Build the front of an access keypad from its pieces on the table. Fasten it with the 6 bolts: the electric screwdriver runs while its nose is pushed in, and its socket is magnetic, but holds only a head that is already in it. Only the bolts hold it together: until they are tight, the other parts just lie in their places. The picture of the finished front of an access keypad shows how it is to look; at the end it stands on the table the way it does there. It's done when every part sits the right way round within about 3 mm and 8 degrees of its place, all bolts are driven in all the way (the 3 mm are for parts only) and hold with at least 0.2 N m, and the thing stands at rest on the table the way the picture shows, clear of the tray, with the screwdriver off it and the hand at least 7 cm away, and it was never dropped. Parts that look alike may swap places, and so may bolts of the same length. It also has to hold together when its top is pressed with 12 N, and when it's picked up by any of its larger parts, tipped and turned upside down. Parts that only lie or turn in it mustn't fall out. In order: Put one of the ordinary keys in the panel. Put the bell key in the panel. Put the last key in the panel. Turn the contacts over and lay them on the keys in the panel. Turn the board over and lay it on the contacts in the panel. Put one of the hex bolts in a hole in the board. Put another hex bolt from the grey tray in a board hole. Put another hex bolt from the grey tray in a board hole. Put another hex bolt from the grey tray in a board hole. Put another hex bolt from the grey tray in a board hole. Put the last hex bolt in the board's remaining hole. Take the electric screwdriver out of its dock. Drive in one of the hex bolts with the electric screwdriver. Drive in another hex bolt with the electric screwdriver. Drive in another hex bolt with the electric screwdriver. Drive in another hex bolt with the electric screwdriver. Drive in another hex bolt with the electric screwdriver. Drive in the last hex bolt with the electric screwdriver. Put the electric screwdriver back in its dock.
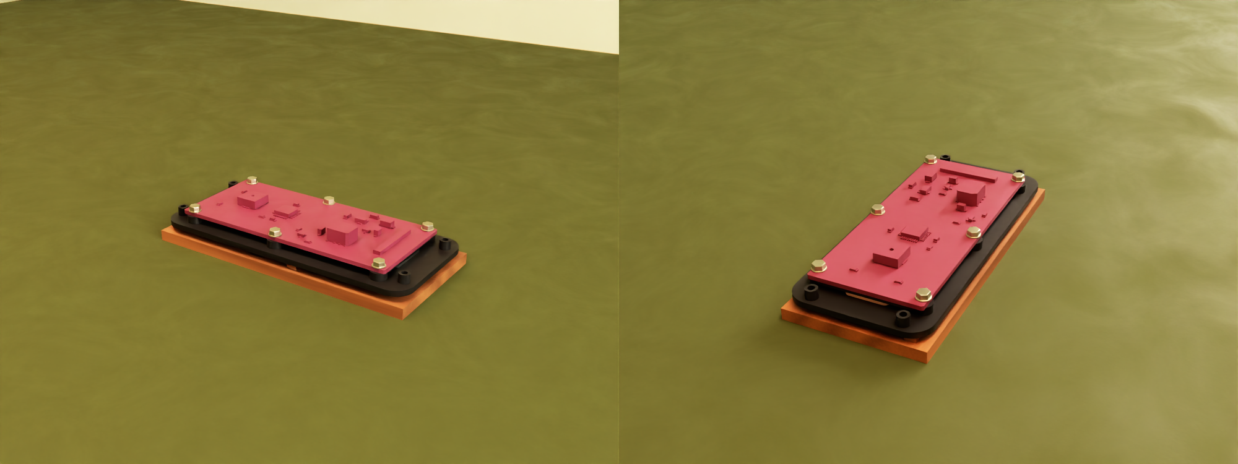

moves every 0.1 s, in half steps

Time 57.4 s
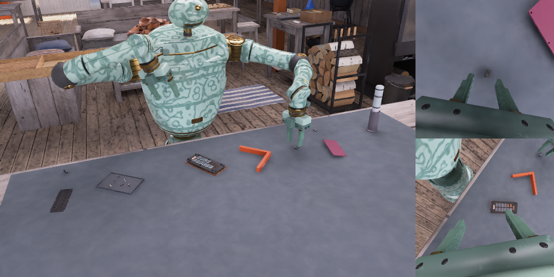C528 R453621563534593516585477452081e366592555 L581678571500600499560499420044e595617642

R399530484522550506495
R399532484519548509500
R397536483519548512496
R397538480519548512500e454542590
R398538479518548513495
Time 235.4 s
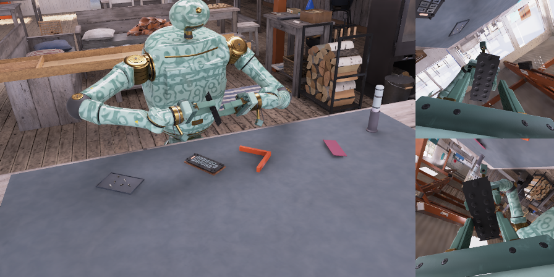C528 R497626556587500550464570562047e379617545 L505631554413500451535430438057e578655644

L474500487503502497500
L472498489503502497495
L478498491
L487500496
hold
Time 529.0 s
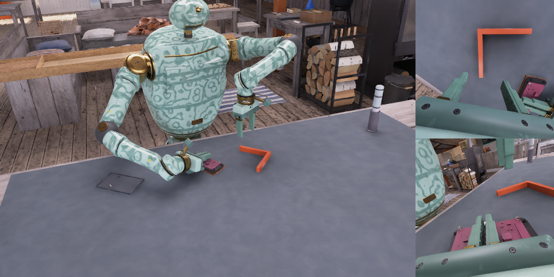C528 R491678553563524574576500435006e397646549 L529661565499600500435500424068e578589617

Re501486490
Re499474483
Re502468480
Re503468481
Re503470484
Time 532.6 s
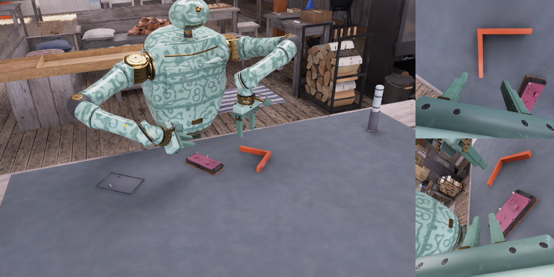C528 R475657546564552557526556421018e378618546 L529661565499600500435500424068e578589617

R459454482519542544500
R458456484521544543500
R457458483522546541500
R455464481522546538500
R456470480522548538500
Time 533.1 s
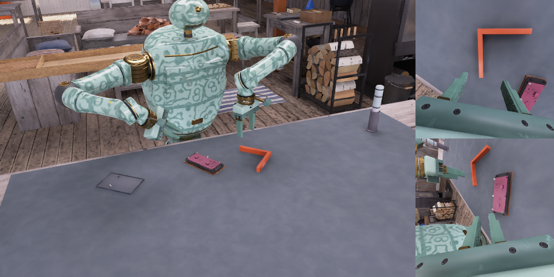C528 R463646541562566542470569434018e367608553 L529661565499600500435500424068e578589617

R458476481523548537500
R457482483525550535500
R455490481525552535500
R455496481525554535500
R455500484524554533500
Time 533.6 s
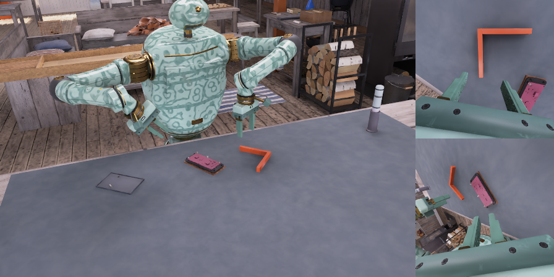C528 R452643536556578529426562475018e361605559 L529661565499600500435500424068e578589617

R454500483523556531500
R454500483523556528500
R455500481521558527500
R455502481521560527500
R454504483520560526500
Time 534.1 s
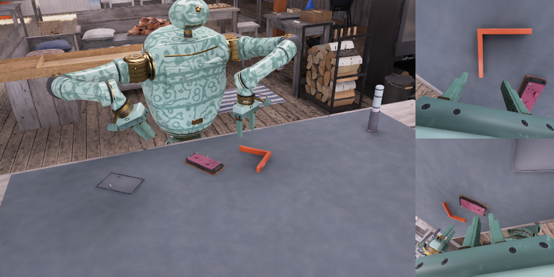C528 R441643531547586518414541531018e357604564 L529661565499600500435500424068e578589617

R452508481518562524500
R454516483518562524500
R454524483518562524500
R454530486518564524500
R454536486517564523500
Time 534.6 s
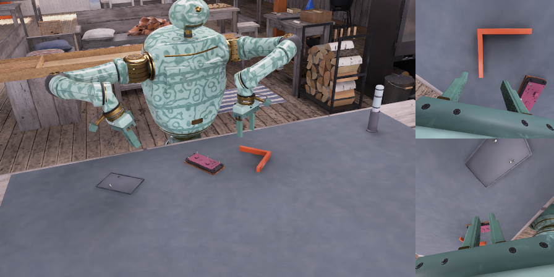C528 R429649526536593509441515580018e354603568 L529661565499600500435500424068e578589617

R451542486517564523500
R450546484515564522500
R450548484514566523500
R451548486511566523500
R454548486510568522500
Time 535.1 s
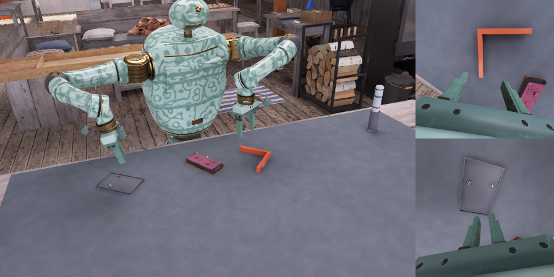C528 R416662521520598505496496600018e353604570 L529661565499600500435500424068e578589617

R454546486505566521500
R454548483505566521500
R455548484504564520500
R462546485499554516500
R470542489496542513500
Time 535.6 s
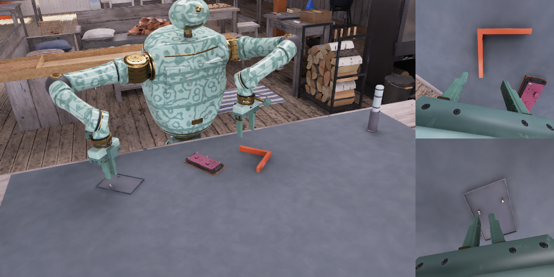C528 R405675516505600500550497586018e353605569 L529661565499600500435500424068e578589617

R477536496498530509500
R486528498500518506500
R493516499500508503500
hold
hold
hold
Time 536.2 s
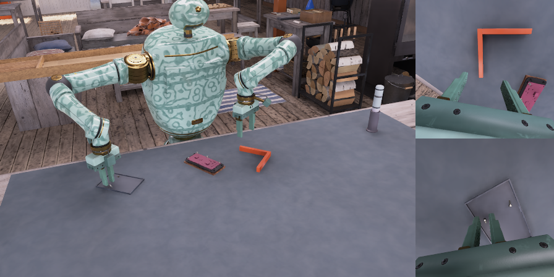C528 R402680515502600500560499580018e354606568 L529661565499600500435500424068e578589617

hold
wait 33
R500498500500500500492
R499500501500498500500
R499500501500494500500
R499504501500494500500
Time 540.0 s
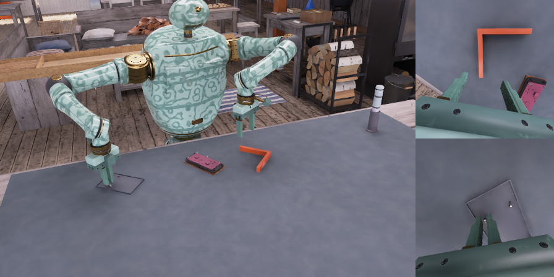C528 R402680515502600500559499581010e354606568 L529661565499600500435500424068e578589617

R499506501
R499510501
R499510501
R499506501
R500504500
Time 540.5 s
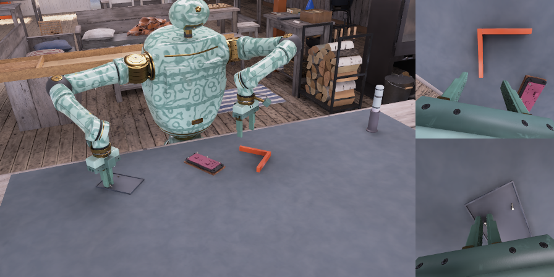C528 R402683515502600500558499582010e354606567 L529661565499600500435500424068e578589617

hold
R500502500
hold
R501502501
R501502501
R500498500
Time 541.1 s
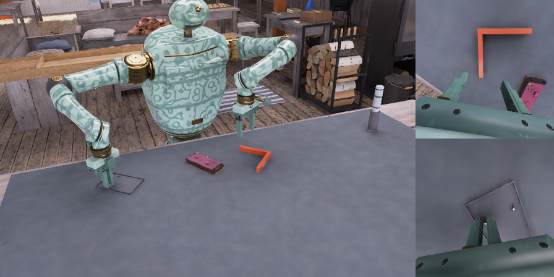C528 R402683515502600500558499582010e354606567 L529661565499600500435500424068e578589617

hold
hold
R500500503
hold
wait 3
R501498501500500500496
